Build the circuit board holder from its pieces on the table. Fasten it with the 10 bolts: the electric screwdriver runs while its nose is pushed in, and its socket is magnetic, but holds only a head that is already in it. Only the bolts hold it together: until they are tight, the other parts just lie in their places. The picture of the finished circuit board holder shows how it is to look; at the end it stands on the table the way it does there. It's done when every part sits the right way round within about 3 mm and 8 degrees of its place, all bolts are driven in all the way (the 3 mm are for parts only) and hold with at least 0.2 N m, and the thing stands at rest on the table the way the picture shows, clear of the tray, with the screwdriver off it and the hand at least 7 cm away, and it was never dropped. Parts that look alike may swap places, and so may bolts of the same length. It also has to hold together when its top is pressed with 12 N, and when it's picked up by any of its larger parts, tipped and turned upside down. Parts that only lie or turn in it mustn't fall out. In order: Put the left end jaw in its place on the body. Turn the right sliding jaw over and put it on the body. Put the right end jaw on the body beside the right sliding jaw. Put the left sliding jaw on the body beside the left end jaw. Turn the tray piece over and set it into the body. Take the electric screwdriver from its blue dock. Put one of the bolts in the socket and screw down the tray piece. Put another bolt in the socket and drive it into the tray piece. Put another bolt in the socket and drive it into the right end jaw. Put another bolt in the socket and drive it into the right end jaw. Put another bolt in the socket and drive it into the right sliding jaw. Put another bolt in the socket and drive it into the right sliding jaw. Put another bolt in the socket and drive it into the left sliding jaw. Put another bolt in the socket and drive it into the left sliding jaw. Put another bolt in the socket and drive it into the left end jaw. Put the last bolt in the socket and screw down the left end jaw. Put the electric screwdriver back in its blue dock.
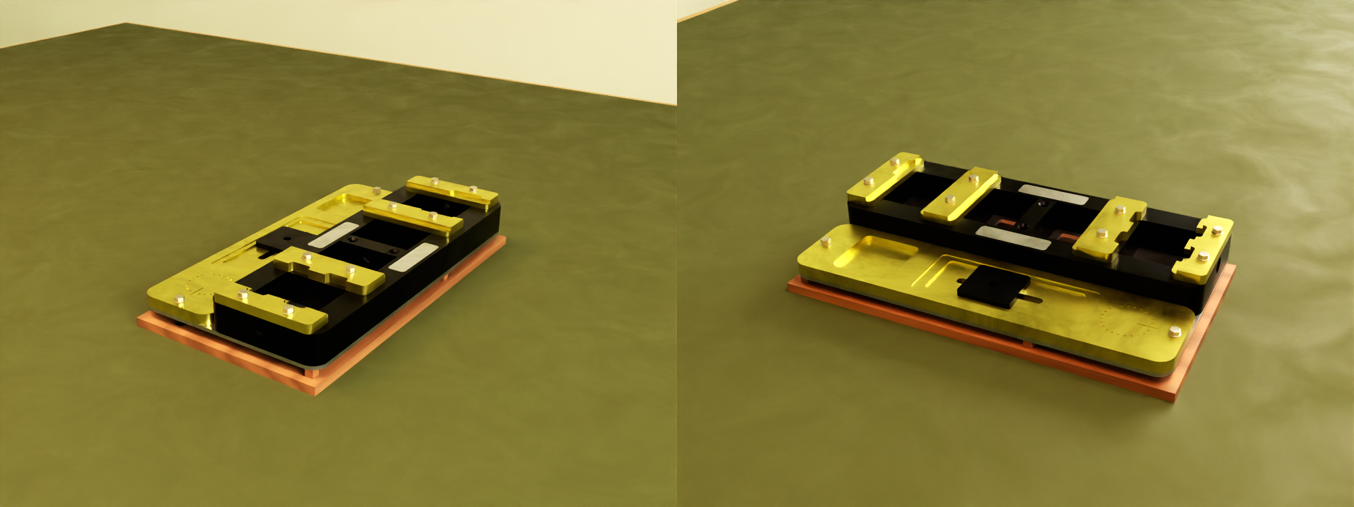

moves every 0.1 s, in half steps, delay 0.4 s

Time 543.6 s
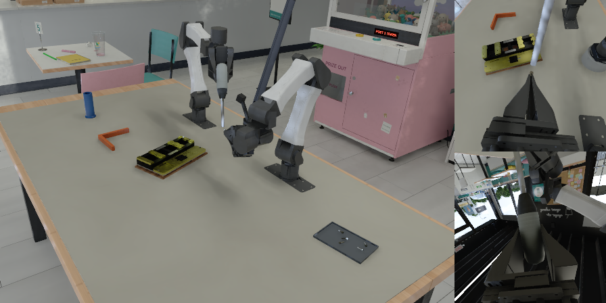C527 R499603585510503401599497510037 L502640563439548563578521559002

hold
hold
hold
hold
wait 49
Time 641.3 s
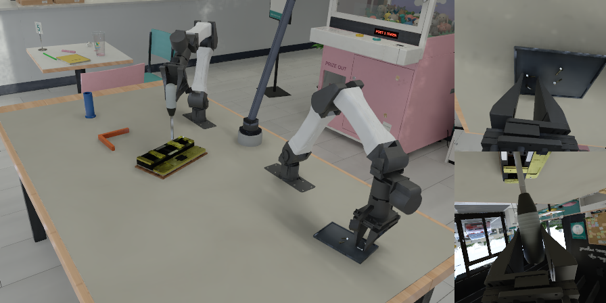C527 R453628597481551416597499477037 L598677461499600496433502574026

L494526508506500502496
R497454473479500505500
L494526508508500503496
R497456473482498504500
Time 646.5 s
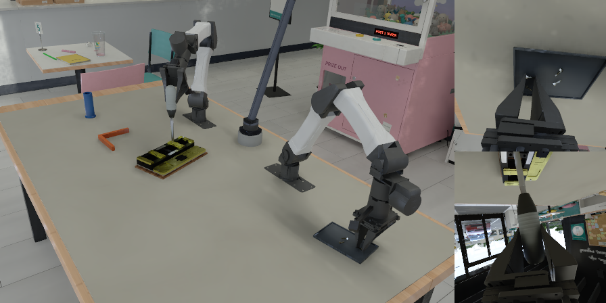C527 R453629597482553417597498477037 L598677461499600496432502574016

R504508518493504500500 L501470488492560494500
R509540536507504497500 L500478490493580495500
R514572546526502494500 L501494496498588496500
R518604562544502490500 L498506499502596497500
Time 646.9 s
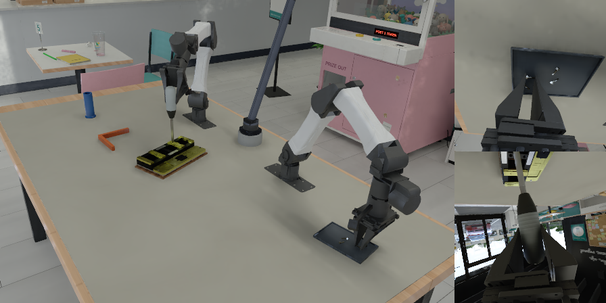C527 R453630596481553417597499477037 L597675461498600497435501576016

R518624574554502487500 L499510502503600495500
R518624574 L497506500501604496500
R518622574 L498504499501602496500
R520622575555500485500 L498502499501600496500
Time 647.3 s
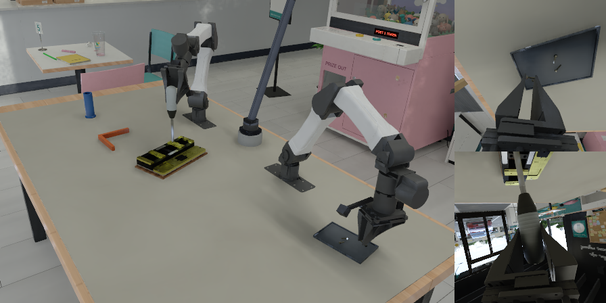C527 R454630598480550416597499476037 L597671460500600493480507598016

R521622574555500485500 L498504499501594496500
L498506499501584496500
L495508497500568497500
L485514497501540498500
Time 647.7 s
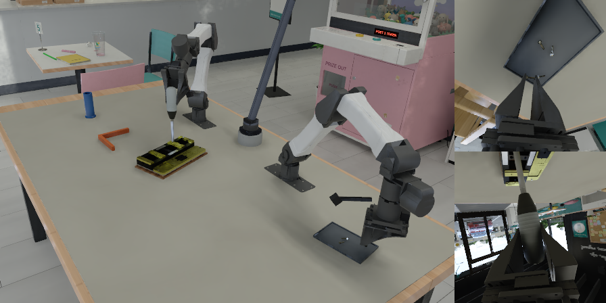C527 R454631599479550416597499475037 L598671460500600494545506589016

L481522499503518502500
R518622574 L483540503508506503500
L488550506509502504500
L491546506
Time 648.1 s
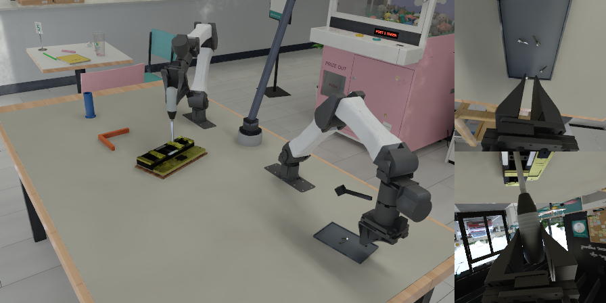C527 R454631599479550416597499475037 L597671460500600493582504557016

L492532504
R520622573 L493520503
L496516502503500502515
R520622573 L496514502503500502508
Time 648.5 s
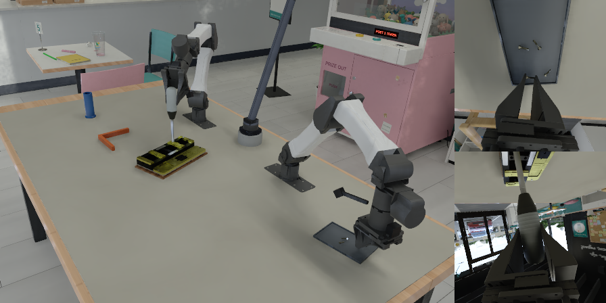C527 R453632599479550416597499475037 L595676460498600496584504554016

R520622573
hold
hold
hold
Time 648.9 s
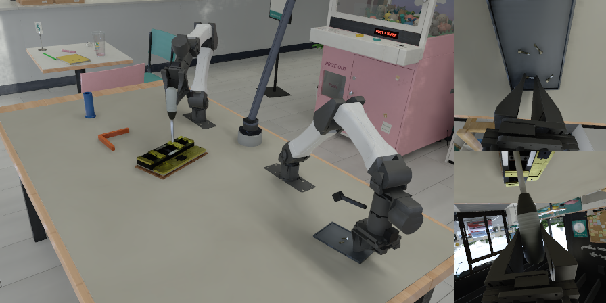C527 R453632599479550416597499475037 L594677460497600495584505554031

L502504504504500498500
L506476499500500497500
L507454497497500498500
L503448492495500497500
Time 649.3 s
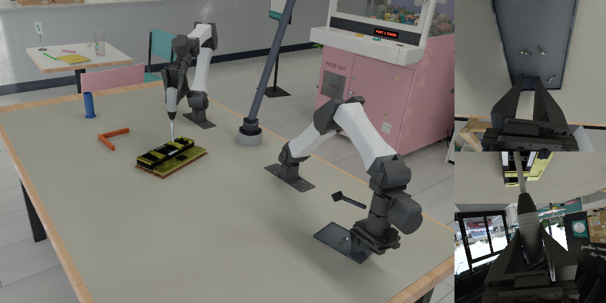C527 R453632599479550416597499475037 L594677460497600495584505554024

R521622571 L502454494495490497496
L503464495497464498500
L501472496496438499496
R517622573 L503476495496418502500
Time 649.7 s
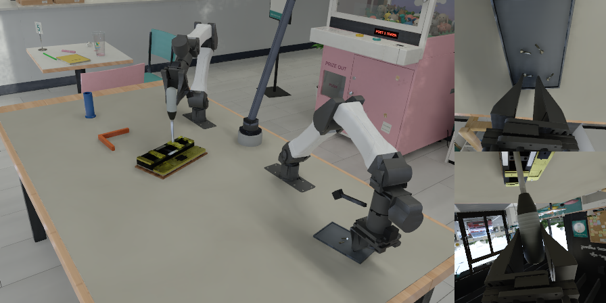C527 R453632599479550416597499475037 L594674460497600496584504554024

L504480501498406503497
L503488502499400504500
R520620573 L502492504499396504500
L503492502499400504500
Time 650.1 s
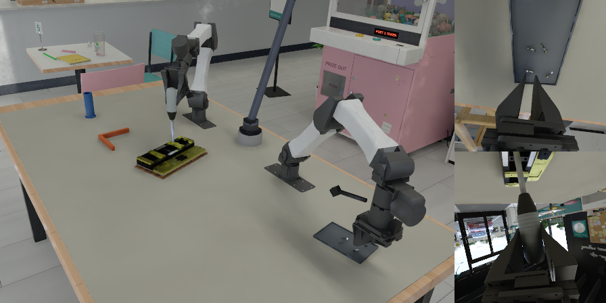C527 R453632599479550416597499475037 L594671459498600495567505574016

L503492500499404504500
L503490500499412504500
L506492502499426502500
L517496504498446499500
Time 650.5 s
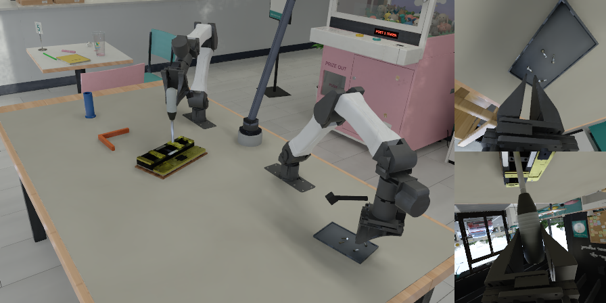C527 R453632599479550416597499475037 L594670460498600495509505599013

L523500506498466499500
L524500505498478499500
L518496503498484499500
hold
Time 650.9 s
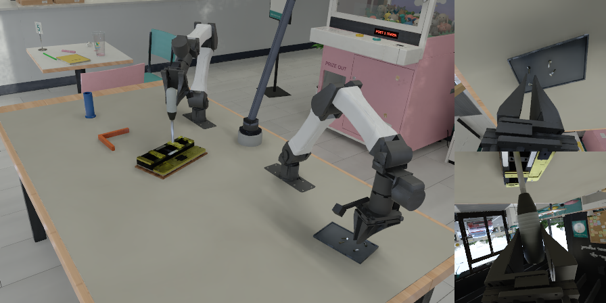C527 R453632599479550416597499475037 L594670460498600495458503591013

hold
R520622573
hold
hold
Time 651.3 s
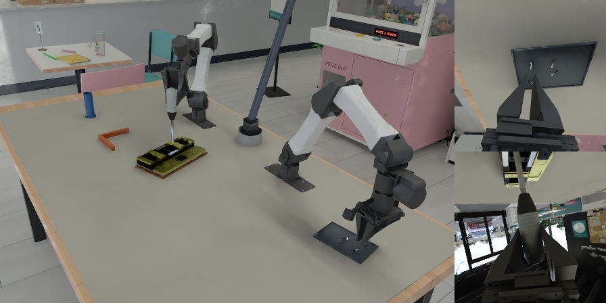C527 R453632599479550416597499475037 L598671461499600496446503584013

R520620573
hold
hold
hold
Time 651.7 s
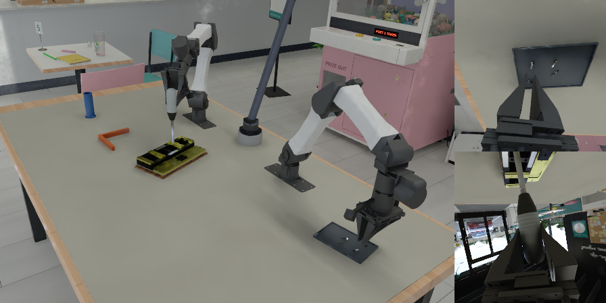C527 R453633598479550416597499475037 L598671461499600496446503584013

hold
hold
hold
hold
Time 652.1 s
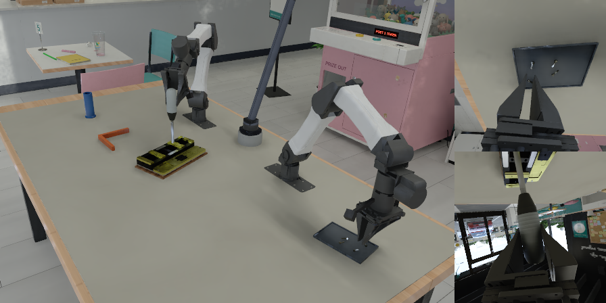C527 R453633598479550416597499476037 L598671461499600496446503584013

hold
hold
hold
hold
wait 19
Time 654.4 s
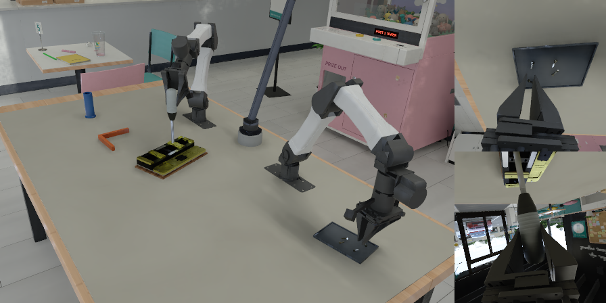C527 R454633598480550416597499476037 L598671461499600496446503584013

hold
hold
hold
hold
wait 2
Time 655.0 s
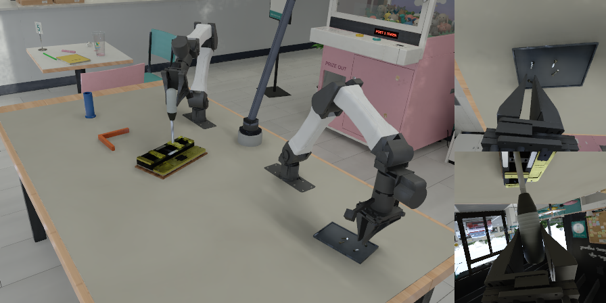C527 R454633598480550416597499476037 L598671461499600496446503584013

hold
hold
hold
hold
hold
hold
hold
hold
hold
hold
hold
hold
hold
hold
hold
hold
L504494501
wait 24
L498504499500498497500
L488522496503500500500
L485532497504502501500
L485534497
L490536497
L493534500
L496532502
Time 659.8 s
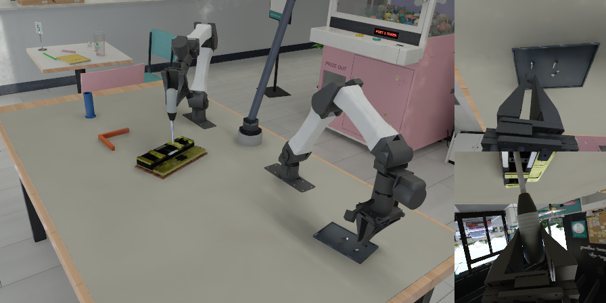C527 R454633598480551416597499476037 L597672460499600496446503584013

L498528503
L498526506506498499500
L500526507
L499526509507500500500
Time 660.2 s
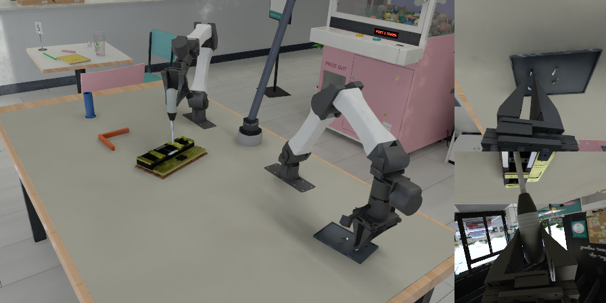C527 R454633598480551416597499476037 L595676459499600496447502585013

hold
L499526509507500500497
hold
L497528510507500500497
hold
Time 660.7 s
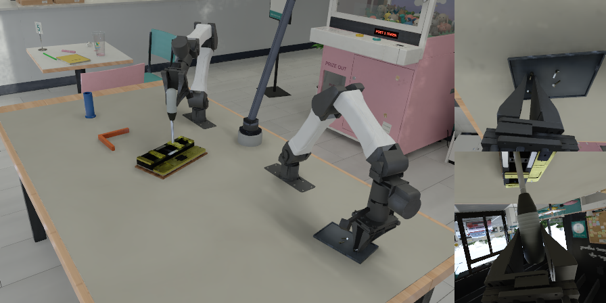C527 R454633598480551416597499476037 L595677460499600497447502584013

L497528510507500500497
hold
hold
hold
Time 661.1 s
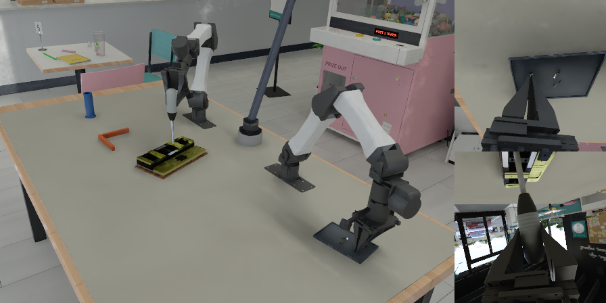C527 R454633598480551416597499476037 L596677459499600496446503584004

hold
L497528510507500500506
hold
hold
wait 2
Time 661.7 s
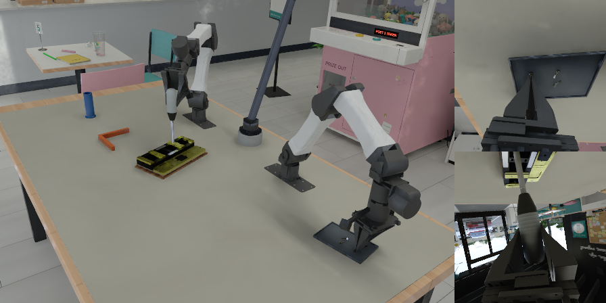C527 R454633598480551416597499476037 L596677459499600496446503584002

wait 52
R516602563546502486500 L497518508
R514578546534500490500 L497502505504500501500
R508554533525500493500 L497484500501500498500
R503532517512500496500 L496466495498500499500
R501506506503500500500 L491454491496502499500
R501478496493500500500 L484448491493506500500
R498452486483500503500 L475448494492508501500
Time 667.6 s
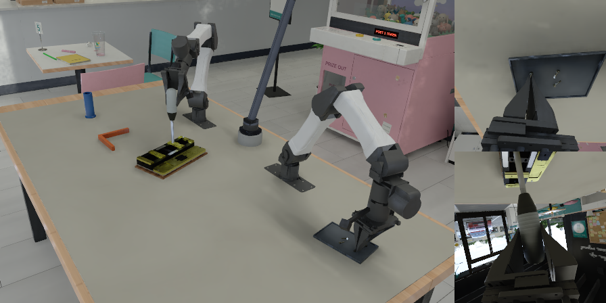C527 R454632598479550416597499476037 L595677460499600497446502584002

R496428478474498506500 L471448496492510504500
R491416474 L450454504494518508500
R494414474477498505500 L422464516497526515500
R496400475477500505500 L398472526499534519500
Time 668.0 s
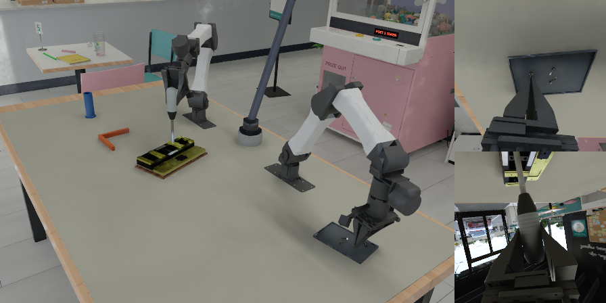C527 R454631599479549415597498476037 L593673460497600497448501585002

R496382478475498507500 L391478536502538521500
R511370464467496508500 L394480542502538521500
R541366443456490513500 L396480546501538523500
R569382431451484514500 L399478553501536523500
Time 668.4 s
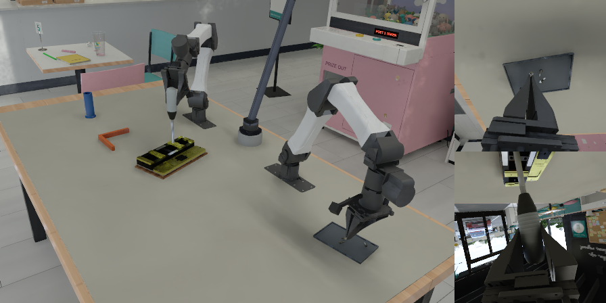C527 R453630598480550416597498476037 L583667461490599496458500591002

R590402432449480510500 L402476558501536523500
R600406441445478505500 L404472562500536524500
R607404453444478499500 L408470564500536524500
R609398467443480497500 L410472571500536524500
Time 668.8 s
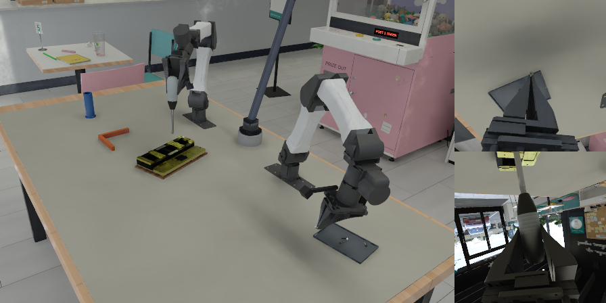C527 R458618594481542411598501479037 L564664468477597502481494598002

R610390480443480491500 L413474578500536524500
R600390490445482488500 L417474583501536526500
R586392500449484486500 L419472583501536526500
R565398505454488485500 L423470585501536526500
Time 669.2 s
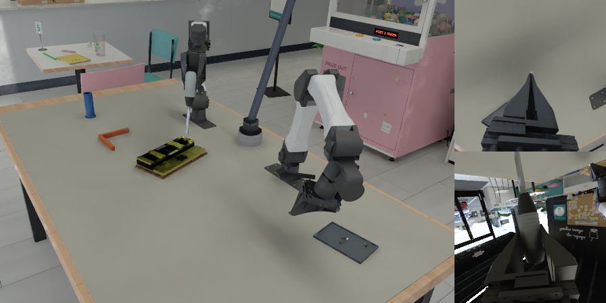C527 R476611586494524403600501494037 L547660479464593509505493600002

R545406505460492484500 L428472588503534527500
R525414503466496486500 L436472594503534527500
L442470599502534528500
L445468601502534528500
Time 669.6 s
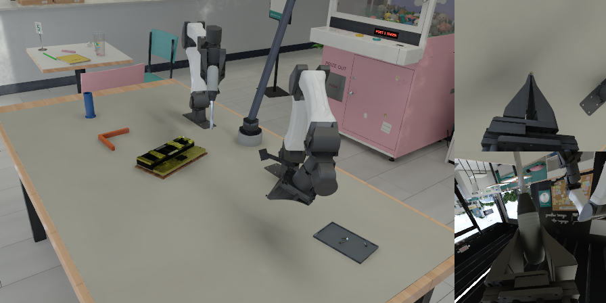C527 R494604585506507400600498506037 L532656493453586519528494596002

L449468599504532530500
L458468598505530528500
L464468599506530529500
L470470604505530531500
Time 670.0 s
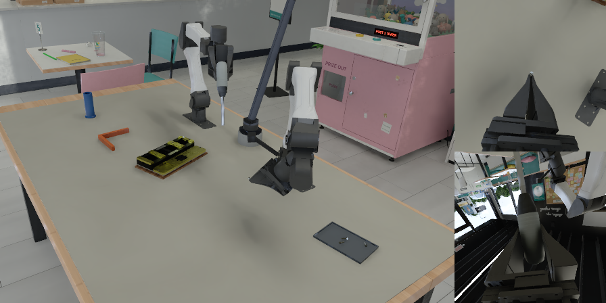C527 R499602585510502401599497510037 L520652509445577531549500587002

L476472606505530531500
L481474607505528531500
L485474600504526530500
L484476592504520522500
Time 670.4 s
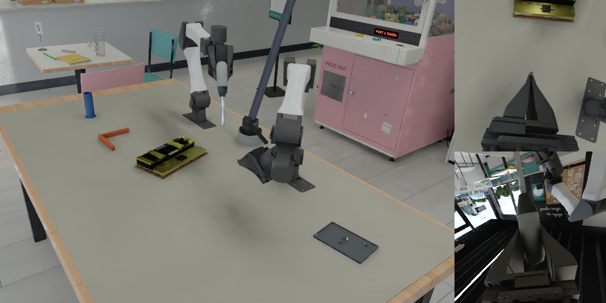C527 R499602585510502401599497510037 L512647526440566545564507576002

L481478582504514515500
L478484573505508511500
L476490561505506506500
L477494550
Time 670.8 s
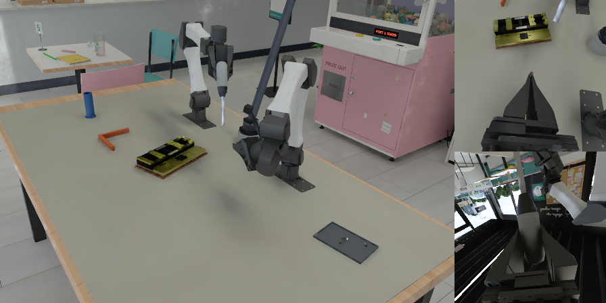C527 R499602585510502401599497510037 L509642545438553557575519564002

L481496538503502502500
L485498528
L487500525504502501500
L489500519
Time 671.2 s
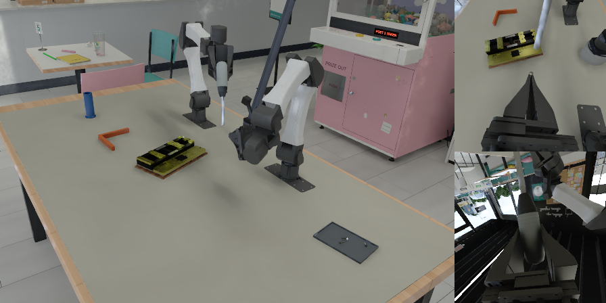C527 R499602585510502401599497510037 L505640558439549562577521560002

hold
L499498504
hold
hold
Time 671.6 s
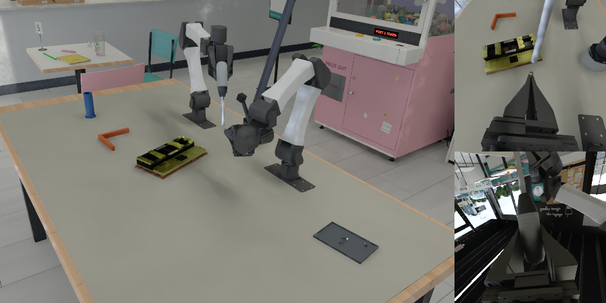C527 R499602585510502401599497510037 L502640563439548563578521559002

hold
hold
hold
hold
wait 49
